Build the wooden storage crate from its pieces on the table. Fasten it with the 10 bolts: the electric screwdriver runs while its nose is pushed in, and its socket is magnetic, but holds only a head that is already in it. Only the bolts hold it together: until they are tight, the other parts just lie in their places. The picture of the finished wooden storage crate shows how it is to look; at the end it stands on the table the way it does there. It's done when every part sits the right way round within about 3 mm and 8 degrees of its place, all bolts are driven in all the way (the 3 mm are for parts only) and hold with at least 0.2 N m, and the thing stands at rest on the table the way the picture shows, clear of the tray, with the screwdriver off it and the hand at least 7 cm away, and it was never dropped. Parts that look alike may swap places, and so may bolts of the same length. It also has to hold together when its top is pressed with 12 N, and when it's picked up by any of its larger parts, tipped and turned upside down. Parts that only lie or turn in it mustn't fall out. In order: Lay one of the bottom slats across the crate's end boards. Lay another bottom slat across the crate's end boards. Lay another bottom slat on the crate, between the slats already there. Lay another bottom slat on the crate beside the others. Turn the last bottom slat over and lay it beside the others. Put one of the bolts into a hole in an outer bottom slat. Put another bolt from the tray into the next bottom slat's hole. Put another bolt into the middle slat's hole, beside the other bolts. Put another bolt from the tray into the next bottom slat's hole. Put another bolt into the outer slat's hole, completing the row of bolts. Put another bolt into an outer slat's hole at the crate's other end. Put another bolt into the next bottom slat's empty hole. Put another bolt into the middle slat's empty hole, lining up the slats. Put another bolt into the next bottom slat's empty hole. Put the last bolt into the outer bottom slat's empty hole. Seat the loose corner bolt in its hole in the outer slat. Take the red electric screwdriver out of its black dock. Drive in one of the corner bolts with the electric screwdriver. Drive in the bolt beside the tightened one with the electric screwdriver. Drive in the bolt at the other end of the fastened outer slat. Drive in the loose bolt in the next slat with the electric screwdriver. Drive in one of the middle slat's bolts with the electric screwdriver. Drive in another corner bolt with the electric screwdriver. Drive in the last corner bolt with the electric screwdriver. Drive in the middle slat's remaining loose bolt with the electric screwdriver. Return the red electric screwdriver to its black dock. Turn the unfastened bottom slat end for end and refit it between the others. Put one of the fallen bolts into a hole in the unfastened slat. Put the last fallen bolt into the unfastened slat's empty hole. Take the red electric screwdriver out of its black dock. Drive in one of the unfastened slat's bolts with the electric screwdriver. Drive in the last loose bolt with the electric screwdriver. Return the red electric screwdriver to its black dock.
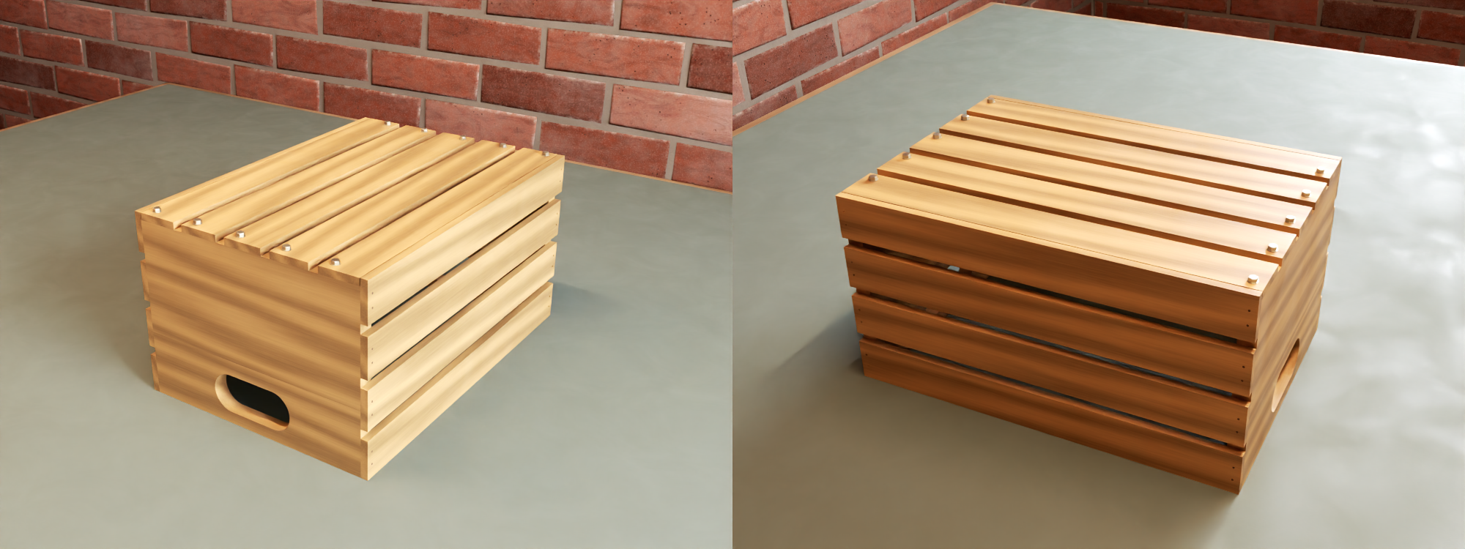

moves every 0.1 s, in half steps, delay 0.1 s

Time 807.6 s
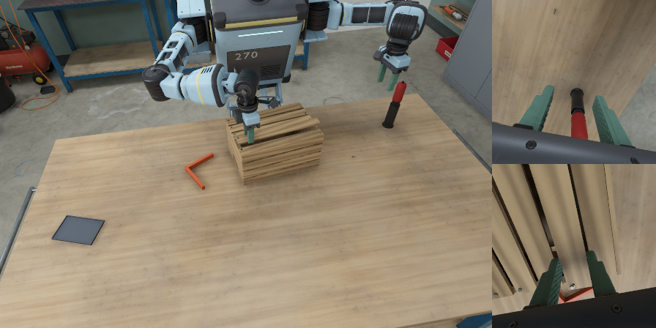C546 R496689462499600500530501405033e423644484 L622670504500600499471501596052e652634573

hold
hold
hold
hold
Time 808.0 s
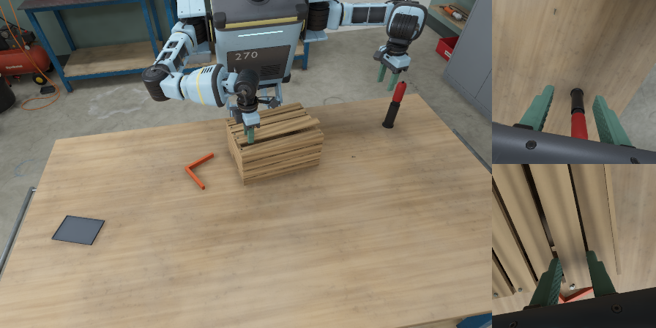C546 R496689462499600500530501405033e423644484 L622670504500600499471501596052e652634573

hold
hold
hold
hold
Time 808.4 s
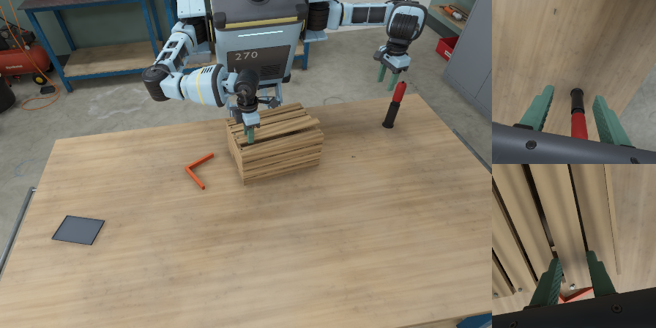C546 R496689462499600500530501405033e423644484 L622670504500600499471501596052e652634573

hold
hold
hold
hold
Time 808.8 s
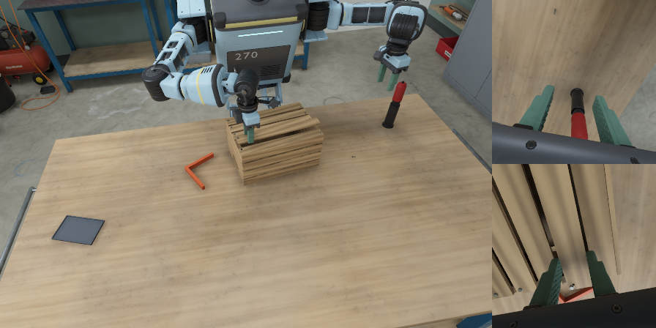C546 R496689462499600500530501405033e423644484 L622670504500600499471501596052e652634573

hold
hold
hold
hold
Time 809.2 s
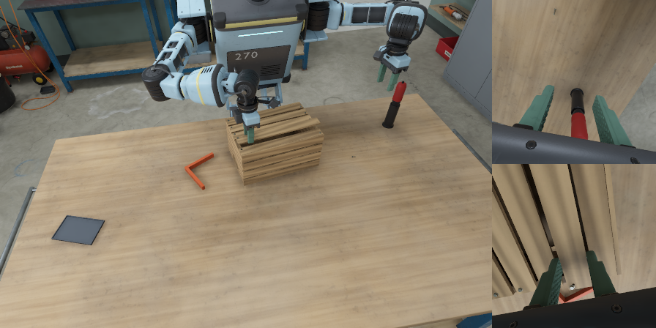C546 R496689462499600500530501405033e423644484 L622670504500600499471501596052e652634573

hold
hold
hold
hold
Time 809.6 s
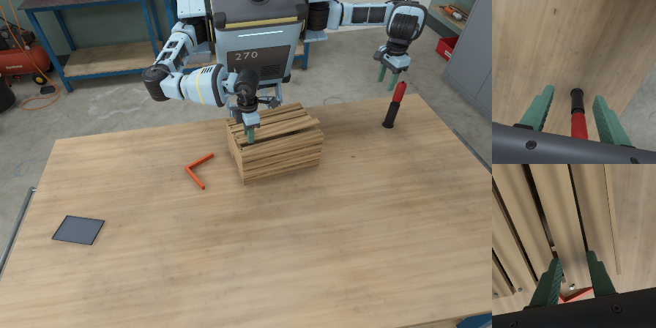C546 R496689462499600500530501405033e423644484 L622670504500600499471501596052e652634573

hold
hold
hold
hold
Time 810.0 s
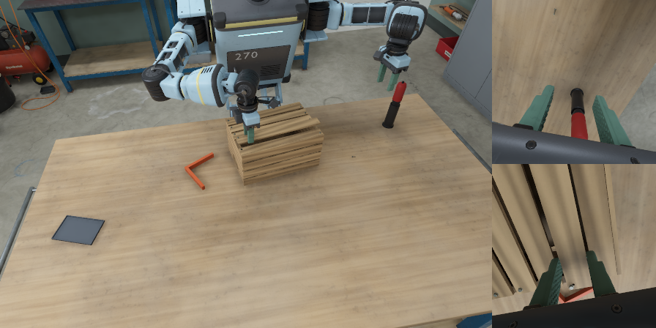C546 R496689462499600500530501405033e423644484 L622670504500600499471501596052e652634573

hold
hold
hold
hold
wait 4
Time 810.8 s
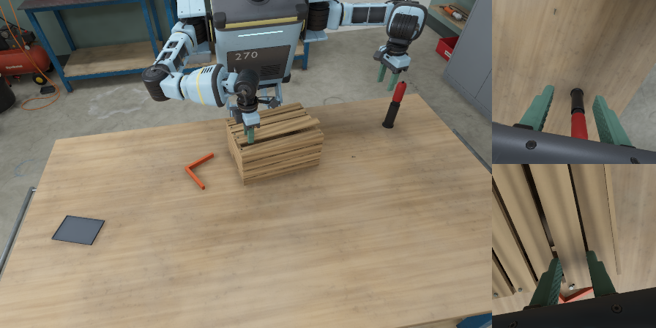C546 R496689462499600500530501405033e423644484 L622670504500600499471501596052e652634573

hold
hold
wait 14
R500486500500502500500
R502464502500504500500
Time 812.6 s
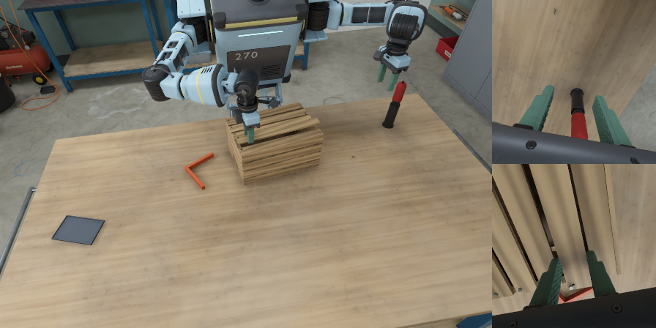C546 R496689462499600500530501405033e423644484 L622670504500600499471501596052e652634573

R511460505500518500500
R521474508500536500500
R527488507500548500500
R529496509500552500500e526494495
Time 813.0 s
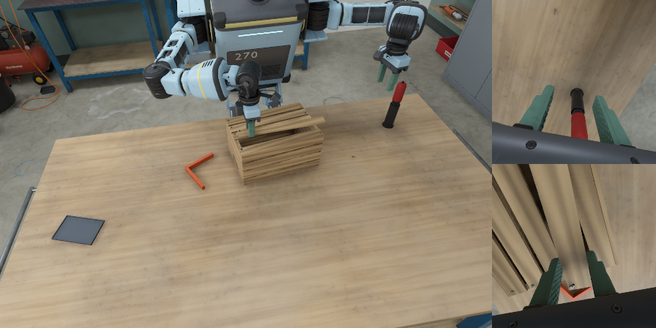C546 R499682463498600500515500401033e426641483 L622670504500600499471501596052e652634573

R531500510500550498500
R531500510500550498500
R529502511500552500500
R529500509500552500500
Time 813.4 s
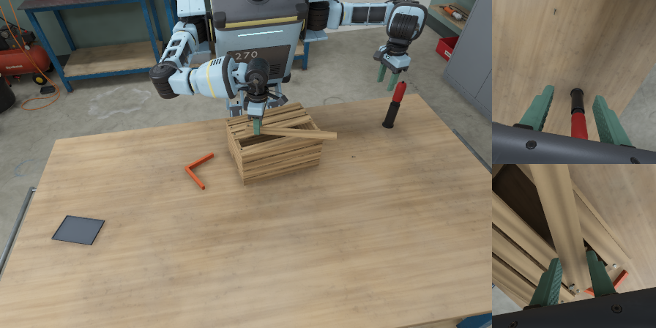C546 R505682465499600501476500403033e431641482 L622670504500600499471501596052e652634573

R531502508500552498500
R531502510500552498500
R529500511500550500500e526496497
R529500511500550500500
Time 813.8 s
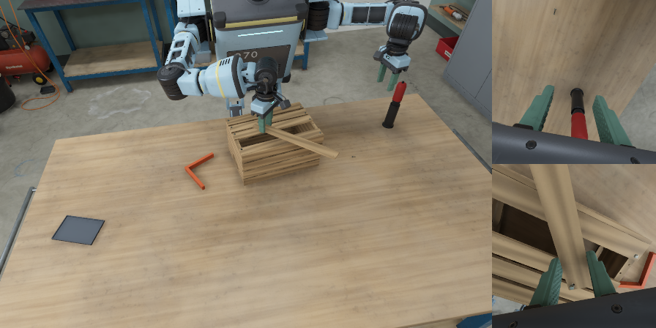C546 R512682466499600501440500420033e438642482 L622670504500600499471501596052e652634573

R531500510500552498500
R531500510500552498500
R529500511500552500500
R529500511500552500500
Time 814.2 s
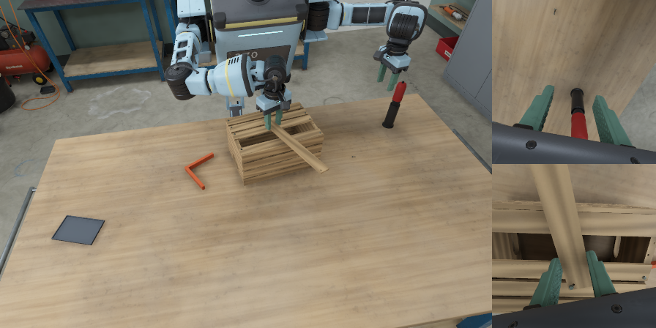C546 R519682468500600501413500450033e444642481 L622670504500600499471501596052e652634573

R529500511500550500500e526496501
R529500511498550500500e524480501
R529500509498552498500e524476501
R531500508500552498500
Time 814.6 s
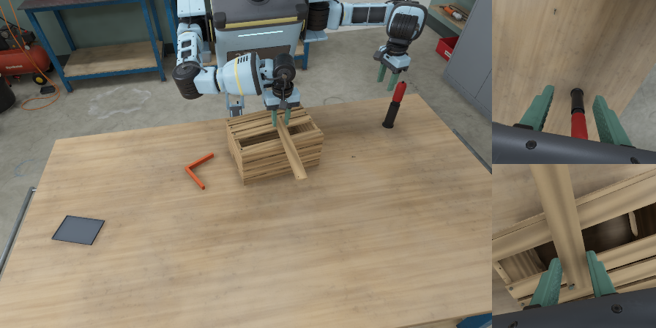C546 R525682470499600501402499482033e450640482 L622670504500600499471501596052e652634573

R529502509500552498500
R529500511500552500500
R529500511500552500500e529496503
R531502510500552500500
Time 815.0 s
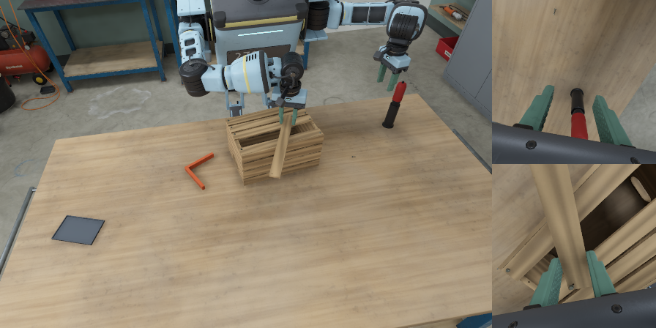C546 R532682472500600501404500527033e456639482 L622670504500600499471501596052e651633573

R531500508498550498500
R531500508498550498500
R529500511500552500500
R529500511500552500500
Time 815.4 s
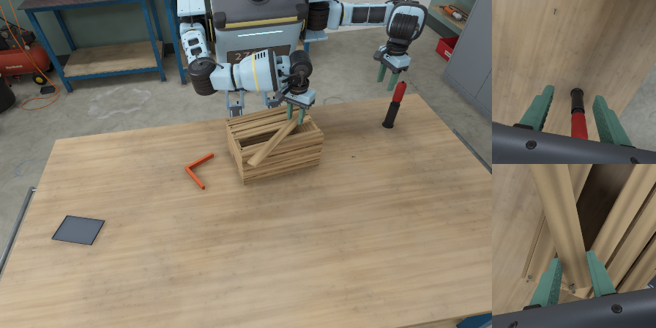C546 R538683474500600500422500562033e462639483 L622670504500600499471501596052e652634573

R529500509500552500500
R529502509500552500500e529496509
R525510509498544500500
R521520506498534500500
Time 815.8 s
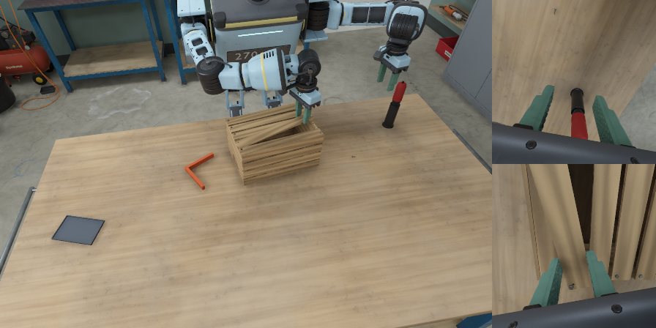C546 R544683476500600500453500588033e469640485 L622670504500600499471501596052e652634573

R512528503500522500500
R504530502
R500522502
hold
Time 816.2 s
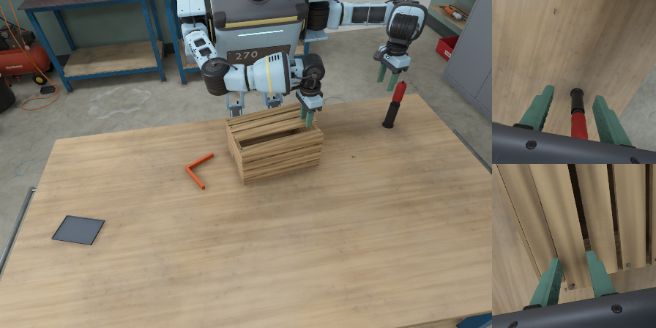C546 R547688477500600500469500595033e472642487 L622670504500600499471501596052e652633573

R500500500500500500500
hold
hold
hold
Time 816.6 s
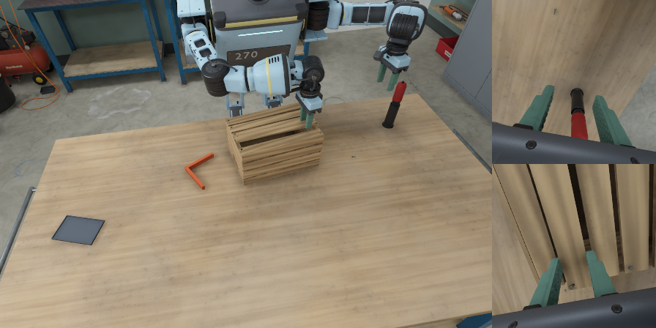C546 R547689477500600500469500595033e472643487 L622670504500600499471501596052e652633573

hold
hold
hold
hold
hold
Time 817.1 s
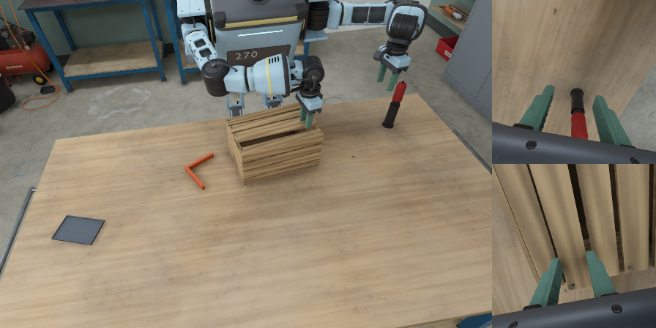C546 R547689477500600500469500595033e472643487 L622670504500600499471501596052e652633573

hold
hold
hold
hold
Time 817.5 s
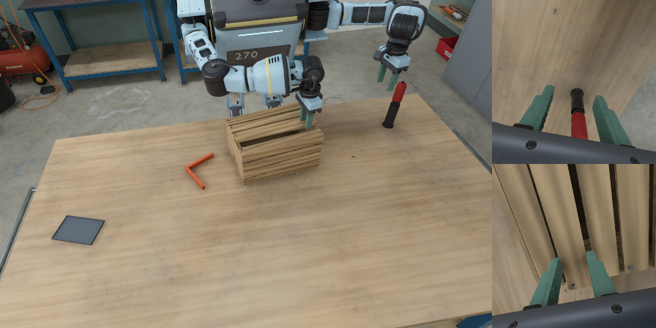C546 R547689477500600500469500595033e472643487 L622670504500600499471501596052e652633573

hold
hold
hold
hold
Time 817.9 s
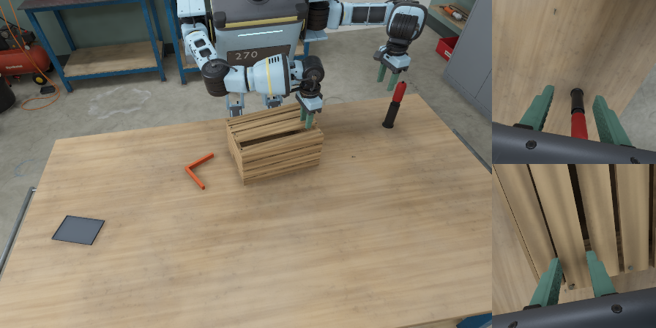C546 R547689477500600500469500595033e472643487 L622670504500600499471501596052e652633573

hold
hold
hold
hold
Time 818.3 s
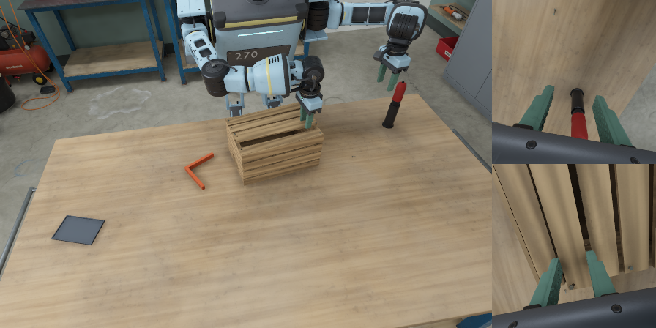C546 R547689477500600500469500595033e472643487 L622670504500600499471501596052e652633573

hold
hold
hold
hold
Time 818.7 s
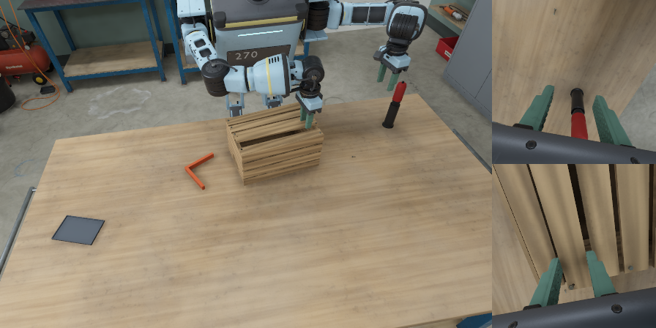C546 R547689477500600500469500595033e472643487 L622670504500600499471501596052e652633573

hold
hold
hold
hold
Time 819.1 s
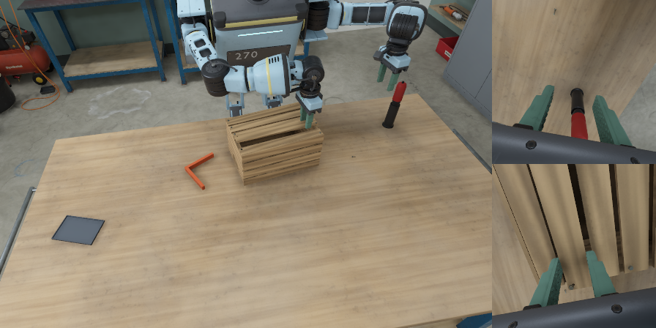C546 R547689477500600500469500595033e472643487 L622670504500600499471501596052e652633573

hold
hold
hold
hold
hold
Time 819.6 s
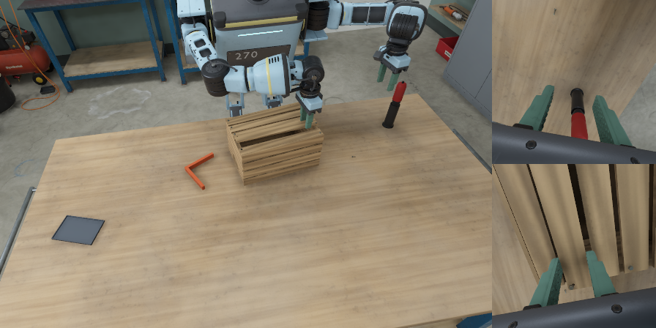C546 R547689477500600500469500595033e472643487 L622670504500600499471501596052e652633573

hold
hold
hold
hold
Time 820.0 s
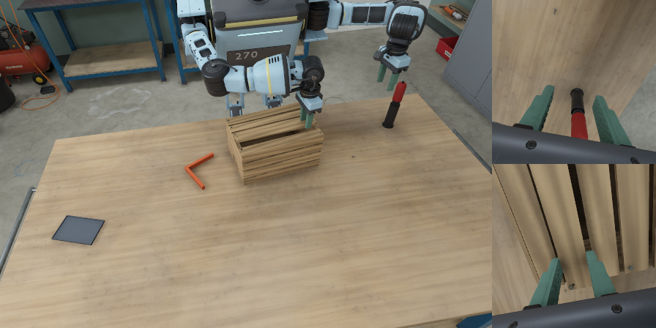C546 R547689477500600500469500595033e472643487 L622670504500600499471501596052e652633573

hold
hold
hold
hold
hold
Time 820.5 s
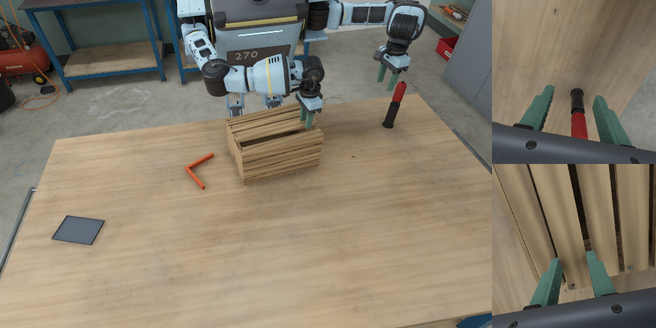C546 R547689477500600500469500595033e472643487 L622670504500600499471501596052e652633573

hold
hold
hold
hold
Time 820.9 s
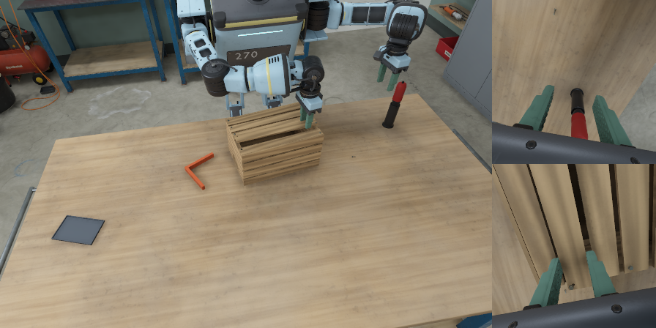C546 R547689477500600500469500595033e472643487 L622670504500600499471501596052e652633573

hold
hold
hold
hold
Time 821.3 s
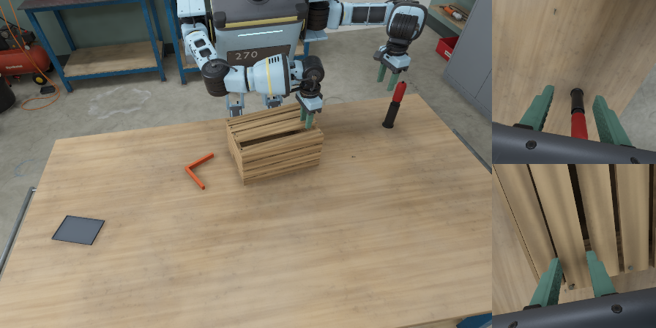C546 R547689477500600500469500595033e472643487 L622670504500600499471501596052e652633573

hold
hold
hold
hold
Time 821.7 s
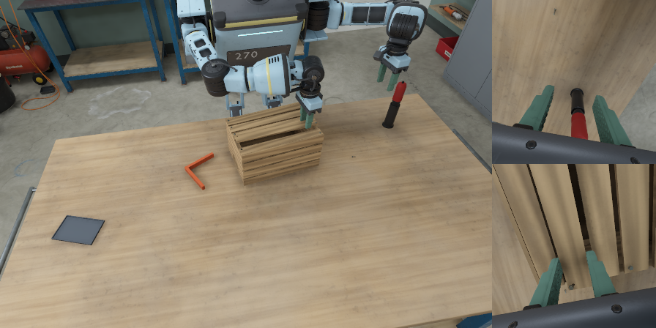C546 R547689477500600500469500595033e472643487 L622670504500600499471501596052e652633573

hold
hold
hold
hold
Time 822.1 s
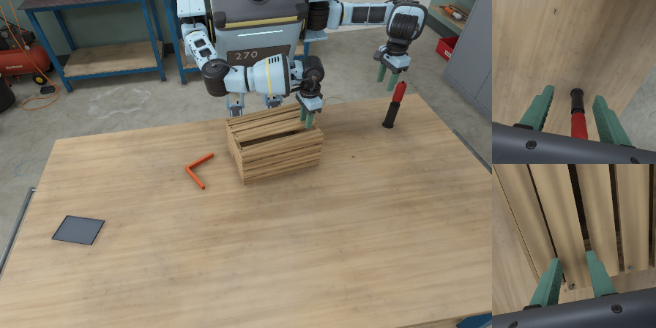C546 R547689477500600500469500595033e472643487 L622670504500600499471501596052e652633573

hold
hold
hold
hold
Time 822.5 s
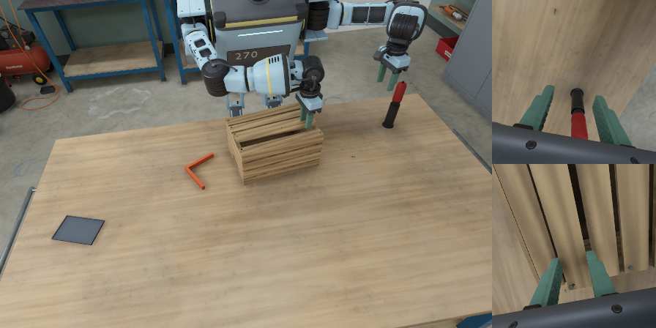C546 R547689477500600500469500595033e472643487 L622670504500600499471501596052e652633573

hold
hold
hold
hold
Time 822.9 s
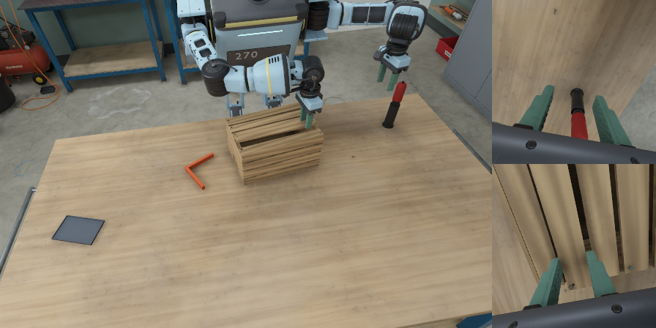C546 R547689477500600500469500595033e472643487 L622670504500600499471501596052e652633573

hold
hold
hold
hold
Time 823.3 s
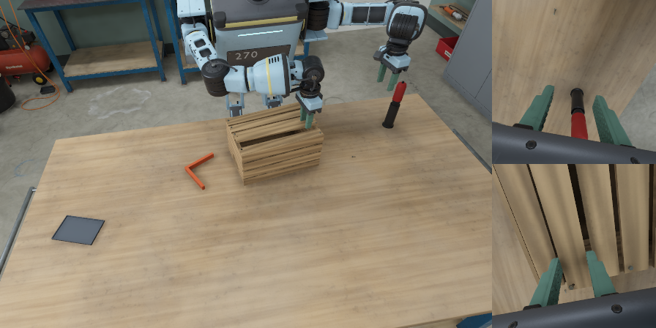C546 R547689477500600500469500595033e472643487 L622670504500600499471501596052e652633573

hold
hold
hold
hold
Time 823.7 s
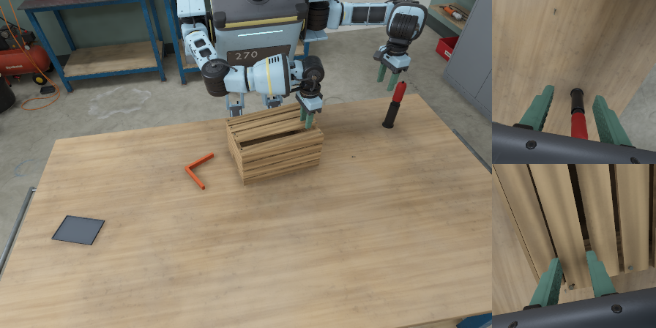C546 R547689477500600500469500595033e472643487 L622670504500600499471501596052e652633573

hold
hold
hold
hold
hold
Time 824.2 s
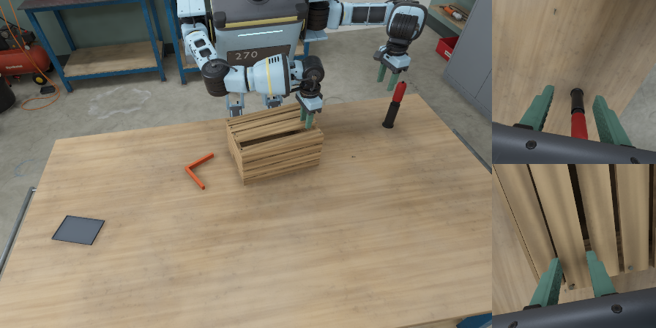C546 R547689477500600500469500595033e472643487 L622670504500600499471501596052e652633573

hold
hold
hold
hold
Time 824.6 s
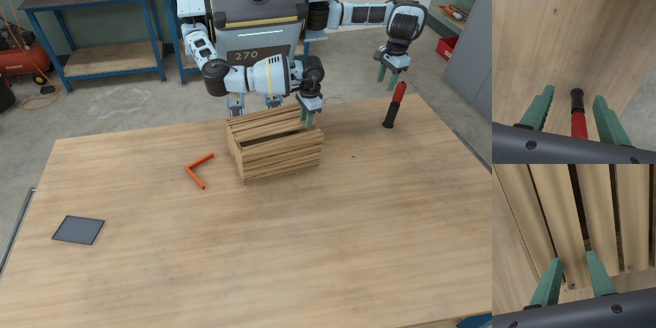C546 R547689477500600500469500595033e472643487 L622670504500600499471501596052e652633573

hold
hold
hold
hold
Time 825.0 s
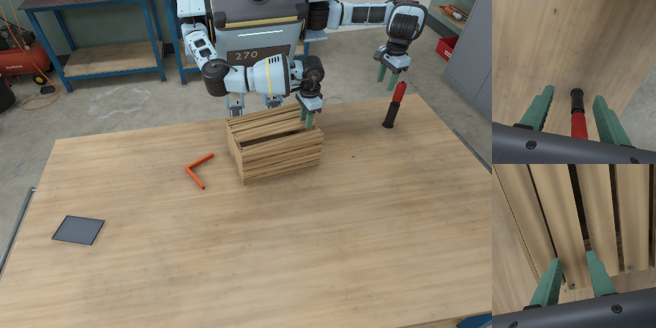C546 R547689477500600500469500595033e472643487 L622670504500600499471501596052e652633573

hold
hold
hold
hold
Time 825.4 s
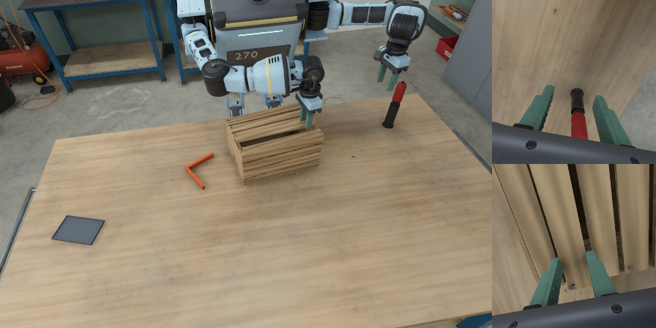C546 R547689477500600500469500595033e472643487 L622670504500600499471501596052e652633573

hold
hold
hold
hold
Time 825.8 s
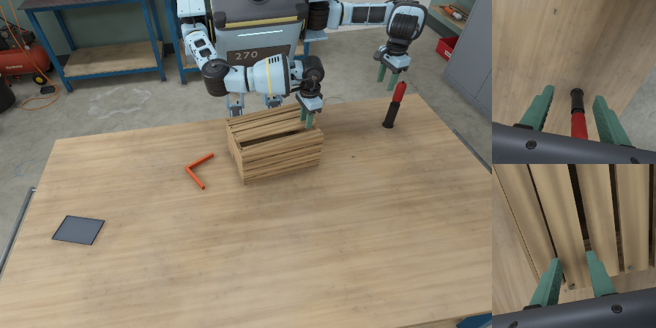C546 R547689477500600500469500595033e472643487 L622670504500600499471501596052e652633573

hold
hold
hold
hold
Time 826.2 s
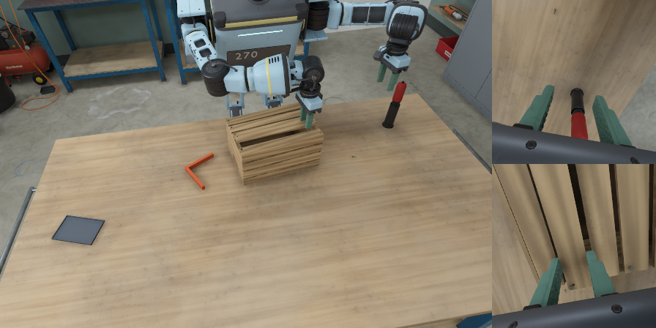C546 R547689477500600500469500595033e472643487 L622670504500600499471501596052e652633573

hold
hold
hold
hold
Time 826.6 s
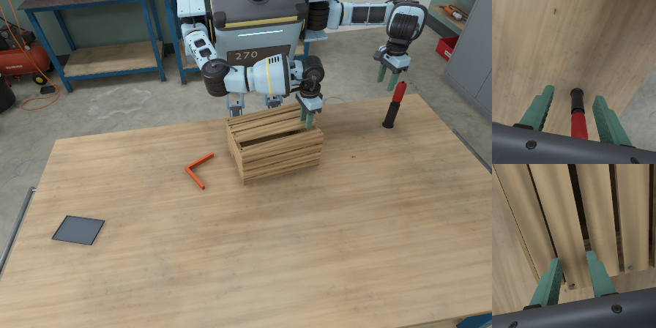C546 R547689477500600500469500595033e472643487 L622670504500600499471501596052e652633573

hold
hold
hold
hold
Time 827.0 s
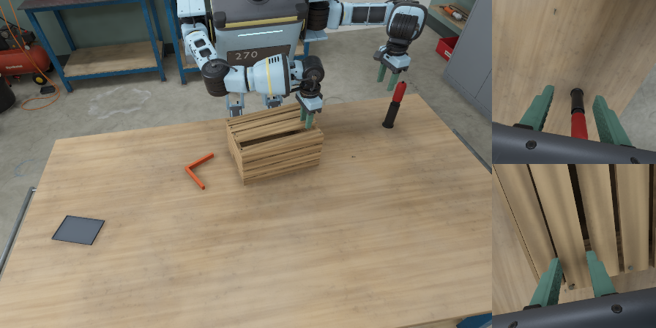C546 R547689477500600500469500595033e472643487 L622670504500600499471501596052e652633573

hold
hold
hold
hold
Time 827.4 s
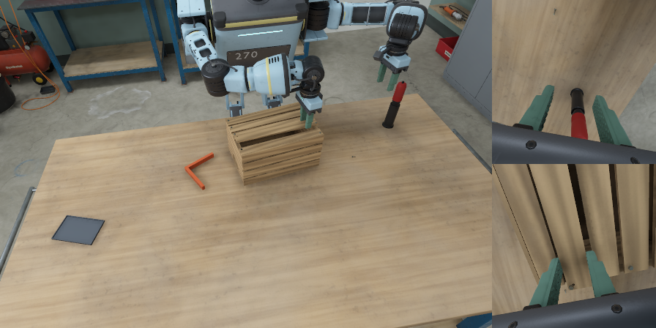C546 R547689477500600500469500595033e472643487 L622670504500600499471501596052e652633573

hold
hold
hold
hold
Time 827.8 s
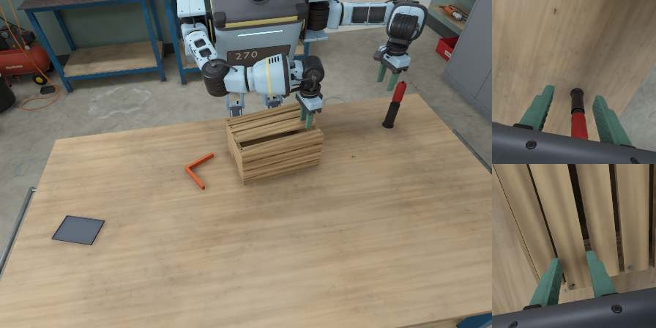C546 R547689477500600500469500595033e472643487 L622670504500600499471501596052e652633573

hold
R500500500500500498500
R500502500502500496500
R500502500501500494500
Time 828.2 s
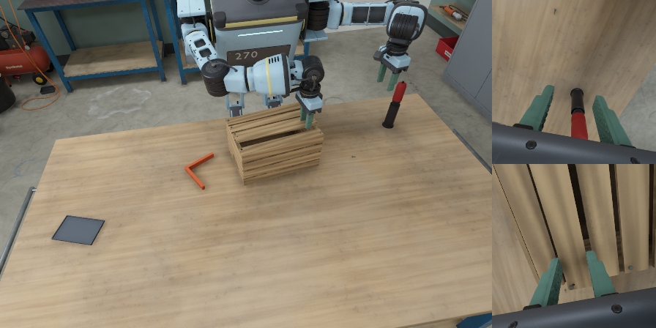C546 R547689477500600500469501595033e471643486 L622670504500600499471501596052e652633573

R500502502501500494500
R502502502501500494500
R502500502501500494500
R500502500
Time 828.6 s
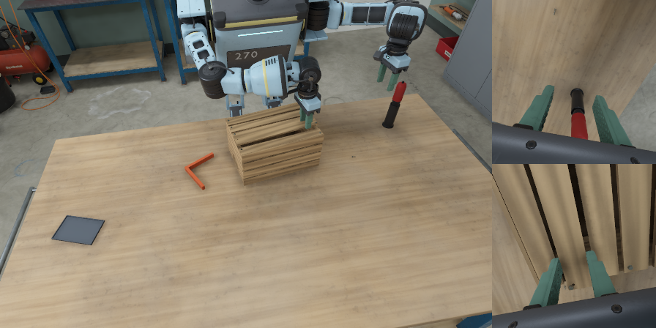C546 R547690478505600501469501595033e469645486 L622670504500600499471501596052e652633573

R500506500
R500506500
R500506500
hold
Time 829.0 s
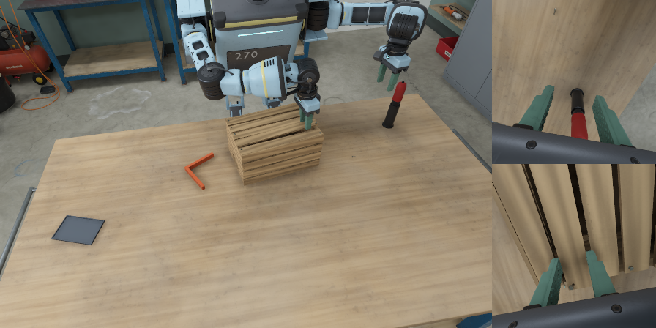C546 R547691478507600501469501595033e468646486 L622670504500600499471501596052e652633573

R500504500
R500504500
hold
R502502500
